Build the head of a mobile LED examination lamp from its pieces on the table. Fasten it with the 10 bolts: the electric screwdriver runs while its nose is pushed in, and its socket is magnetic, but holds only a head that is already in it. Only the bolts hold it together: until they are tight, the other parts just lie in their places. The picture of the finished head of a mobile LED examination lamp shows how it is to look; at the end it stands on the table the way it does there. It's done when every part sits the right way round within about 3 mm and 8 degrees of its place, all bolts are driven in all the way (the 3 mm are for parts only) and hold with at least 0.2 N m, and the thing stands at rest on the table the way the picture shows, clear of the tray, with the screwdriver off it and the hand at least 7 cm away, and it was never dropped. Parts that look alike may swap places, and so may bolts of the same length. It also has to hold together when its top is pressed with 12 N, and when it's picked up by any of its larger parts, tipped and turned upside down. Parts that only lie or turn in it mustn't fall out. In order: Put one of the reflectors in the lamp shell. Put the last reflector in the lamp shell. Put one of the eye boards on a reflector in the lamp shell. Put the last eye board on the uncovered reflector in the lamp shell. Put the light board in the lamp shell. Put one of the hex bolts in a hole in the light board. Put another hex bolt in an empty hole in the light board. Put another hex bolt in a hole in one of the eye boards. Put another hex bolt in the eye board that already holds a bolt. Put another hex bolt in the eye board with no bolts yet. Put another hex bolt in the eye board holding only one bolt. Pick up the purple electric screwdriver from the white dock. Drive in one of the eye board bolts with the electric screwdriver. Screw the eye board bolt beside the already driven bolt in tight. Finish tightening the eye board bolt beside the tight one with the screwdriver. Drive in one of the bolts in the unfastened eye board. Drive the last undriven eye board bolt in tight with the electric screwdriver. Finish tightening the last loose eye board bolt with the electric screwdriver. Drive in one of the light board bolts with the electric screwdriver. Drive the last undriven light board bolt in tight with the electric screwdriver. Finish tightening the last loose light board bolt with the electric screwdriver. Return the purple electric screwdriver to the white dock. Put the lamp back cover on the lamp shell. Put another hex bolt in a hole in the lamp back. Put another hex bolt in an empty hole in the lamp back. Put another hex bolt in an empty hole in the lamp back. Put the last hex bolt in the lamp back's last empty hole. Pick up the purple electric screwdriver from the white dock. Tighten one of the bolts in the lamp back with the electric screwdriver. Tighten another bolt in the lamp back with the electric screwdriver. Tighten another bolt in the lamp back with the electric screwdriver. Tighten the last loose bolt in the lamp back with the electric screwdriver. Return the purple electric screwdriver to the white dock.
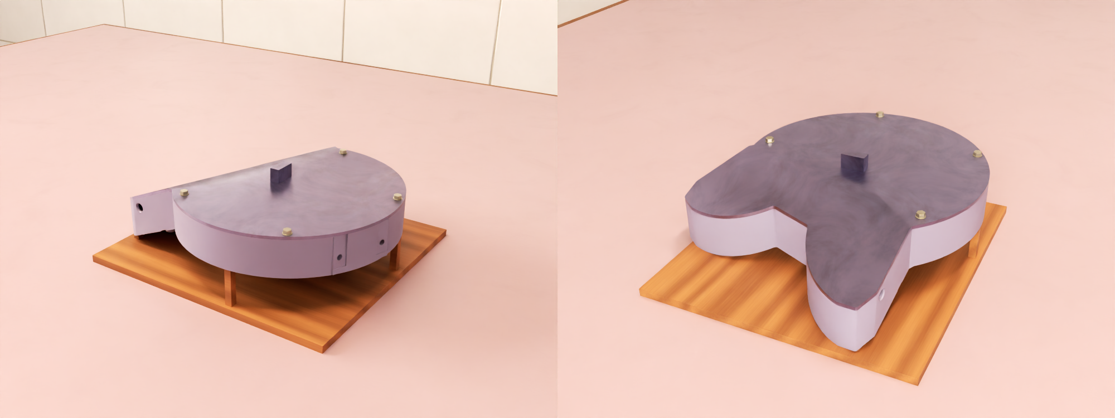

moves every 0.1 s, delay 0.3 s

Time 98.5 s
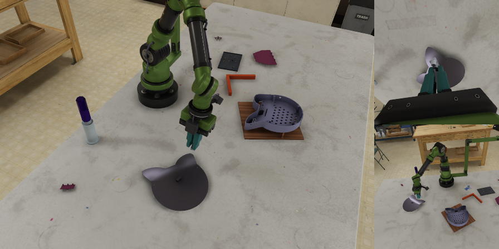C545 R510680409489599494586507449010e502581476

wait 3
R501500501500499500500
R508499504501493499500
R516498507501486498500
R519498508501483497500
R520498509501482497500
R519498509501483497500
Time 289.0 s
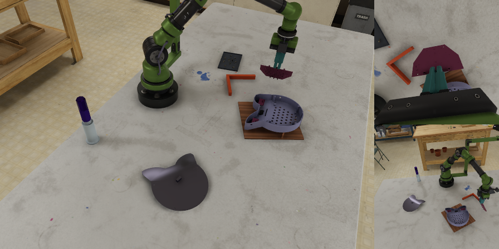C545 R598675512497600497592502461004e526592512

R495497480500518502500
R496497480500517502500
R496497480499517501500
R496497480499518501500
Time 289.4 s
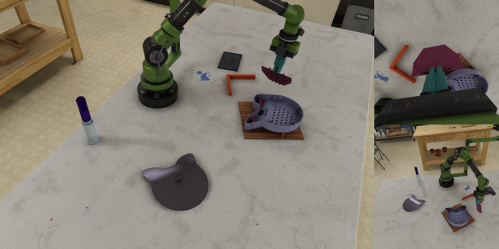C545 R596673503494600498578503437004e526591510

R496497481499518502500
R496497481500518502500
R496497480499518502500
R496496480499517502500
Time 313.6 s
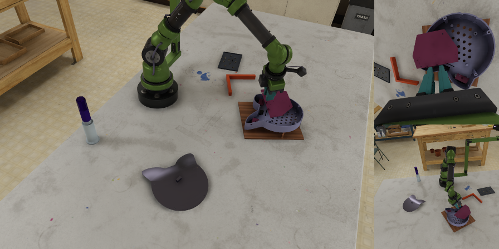C545 R581679470510595528516526405015e519586492

R504517506
R502516505
R502513503499500500500
R501509502
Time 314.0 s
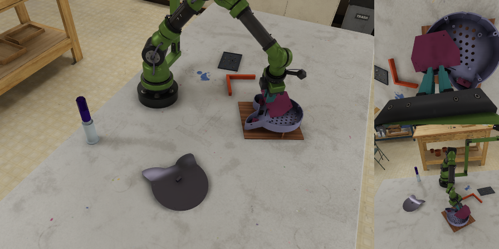C545 R583683471510595528516527405015e521588492

R501505502500500500500
R501503501
R500502500
R500502501
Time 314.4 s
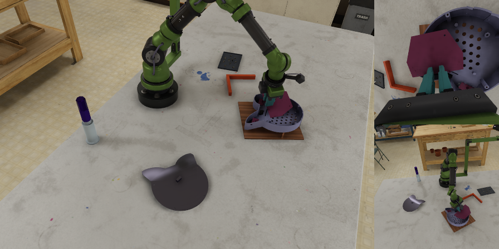C545 R583688473510596528516526405015e524590492

hold
hold
hold
hold
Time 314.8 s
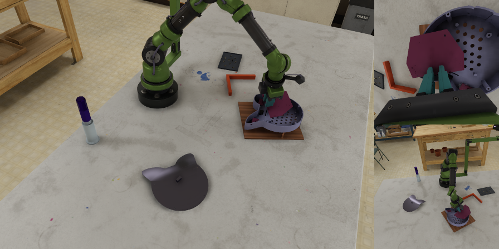C545 R584689473510596528516526405015e524590492

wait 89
R500501500
R500500500500500500485
hold
hold
hold
hold
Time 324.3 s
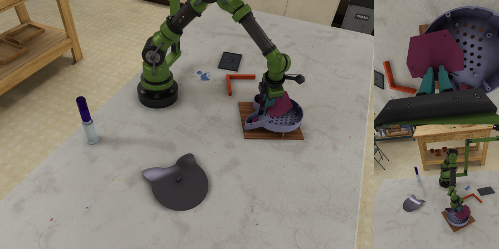C545 R584689473510596527516526405015e524590492

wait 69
R500498500
R500493500
R500486500
R500481499500501501500
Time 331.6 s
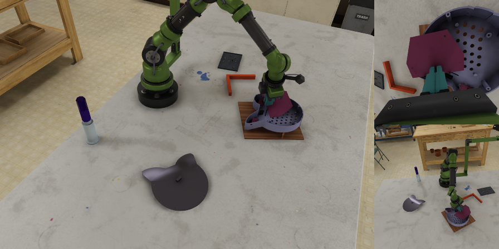C545 R584689473510596527516526405005e524590492

R501480497499504502500
R503485494497508504500
R504490492495512505500
R505494490494514506500
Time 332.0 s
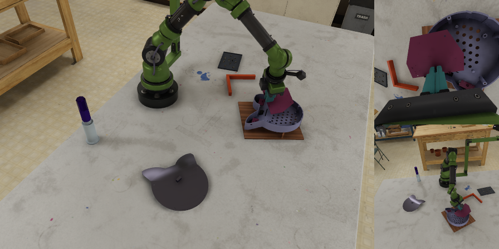C545 R584683473510596527515526405005e522588493

R505496490493515506500
R505497490493515506500
R505496490493515505500
R505496489493515504500
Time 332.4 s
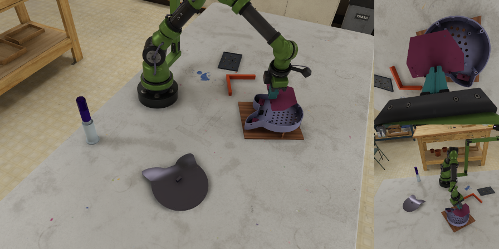C545 R585678469506598520497520402005e523588496

R504501490494514504500
R503509492495510503500
R502514495497507502500
R501514498
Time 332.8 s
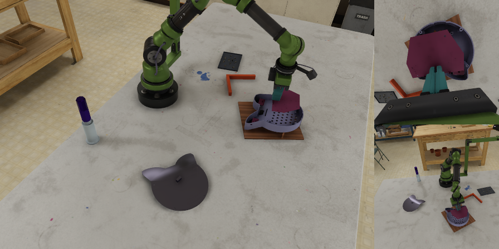C545 R587677465502599510476510403005e526591499

R500510500
R499505500
R500501500
hold
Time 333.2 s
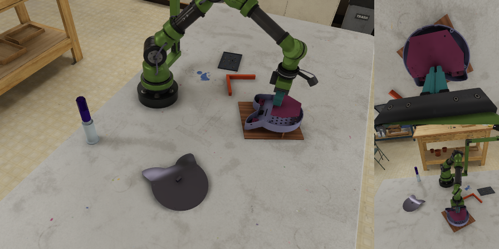C545 R588682462499600504462503408005e530594501

hold
hold
hold
hold
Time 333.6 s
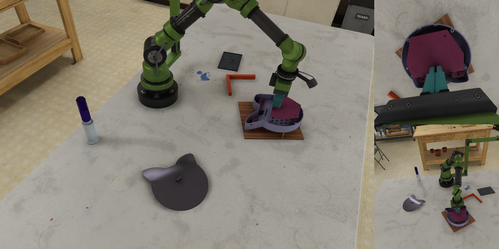C545 R588683462499600504462503408005e530594501

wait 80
R500504500500500501500
R500511500
R500515500499499501500
R500515500499499501500
R500512500
R501508499
